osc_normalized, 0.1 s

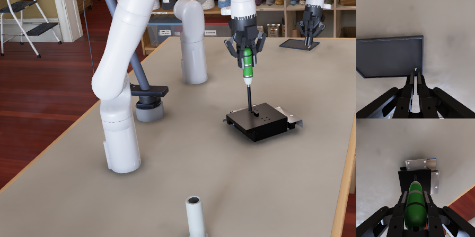R 377 -32 235, 2 -2 -100, 77 64 0, 31. L 449 707 40, -12 -32 -94, 94 -35 0, 6. Camera 810 -1582 851, -36 82 -44, 93 35 -12

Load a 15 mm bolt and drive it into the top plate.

[0.000, 0.000, -0.004, 0.000, 0.000, 0.000, 0.99, 0.000, 0.000, 0.000, 0.000, 0.000, 0.000, 0.82]
